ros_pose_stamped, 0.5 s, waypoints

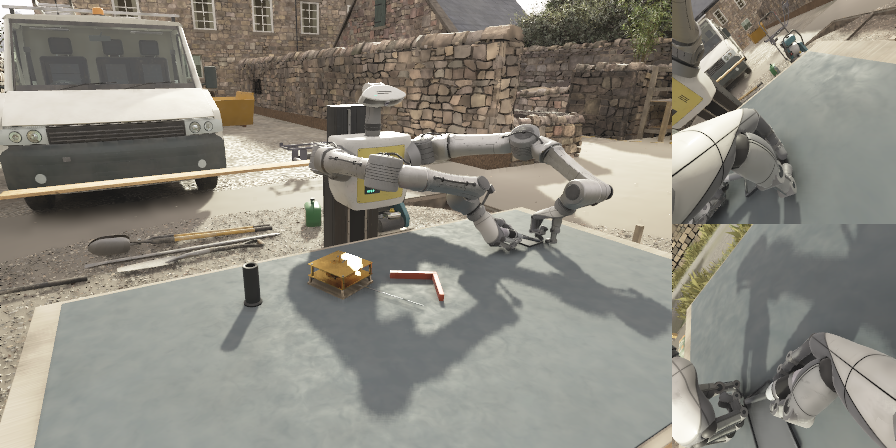R 585 239 33, 9 92 -38, 70 -33 -63, 19, tips 14 25 134, 26 62 135, 7 60 134, -12 47 60. L 611 357 6, 0 -1 -100, 100 -4 0, 1, tips 18 -38 122, 19 -63 124, 7 -47 80, -11 -44 71. Base. Camera 1468 -893 549, -84 43 -33, 46 89 -1
right_pose: {position: {x: 0.5846, y: 0.2387, z: 0.0326}, orientation: {x: -0.778, y: -0.290, z: -0.247, w: 0.500}}
right_gripper: {position: 0.0195}
right_thumb: {thumb_x: 0.0145, thumb_y: 0.0253, thumb_z: 0.1337}
right_index: {index_x: 0.0262, index_y: 0.0620, index_z: 0.1352}
right_middle: {middle_x: 0.0070, middle_y: 0.0601, middle_z: 0.1342}
right_ring: {ring_x: -0.0116, ring_y: 0.0469, ring_z: 0.0602}
left_pose: {position: {x: 0.6105, y: 0.3575, z: 0.0062}, orientation: {x: 0.721, y: 0.693, z: -0.003, w: 0.001}}
left_gripper: {position: 0.0012}
left_thumb: {thumb_x: 0.0176, thumb_y: -0.0378, thumb_z: 0.1223}
left_index: {index_x: 0.0186, index_y: -0.0632, index_z: 0.1240}
left_middle: {middle_x: 0.0068, middle_y: -0.0472, middle_z: 0.0799}
left_ring: {ring_x: -0.0106, ring_y: -0.0437, ring_z: 0.0713}
base: {forward: 0.0000, left: 0.0000, turn_left: 0.000}

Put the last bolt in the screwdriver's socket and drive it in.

right_pose: {position: {x: 0.5839, y: 0.2322, z: 0.0357}, orientation: {x: -0.779, y: -0.283, z: -0.254, w: 0.498}}
right_gripper: {position: 0.0048}
right_thumb: {thumb_x: 0.0055, thumb_y: 0.0546, thumb_z: 0.1247}
right_index: {index_x: 0.0229, index_y: 0.0472, index_z: 0.1292}
right_middle: {middle_x: 0.0069, middle_y: 0.0586, middle_z: 0.1333}
right_ring: {ring_x: -0.0106, ring_y: 0.0460, ring_z: 0.0601}
left_pose: {position: {x: 0.6110, y: 0.3565, z: 0.0051}, orientation: {x: 0.721, y: 0.693, z: -0.001, w: 0.000}}
left_gripper: {position: 0.0016}
left_thumb: {thumb_x: 0.0172, thumb_y: -0.0380, thumb_z: 0.1223}
left_index: {index_x: 0.0180, index_y: -0.0634, index_z: 0.1236}
left_middle: {middle_x: 0.0063, middle_y: -0.0470, middle_z: 0.0797}
left_ring: {ring_x: -0.0106, ring_y: -0.0437, ring_z: 0.0714}
base: {forward: 0.0006, left: -0.0006, turn_left: 0.000}
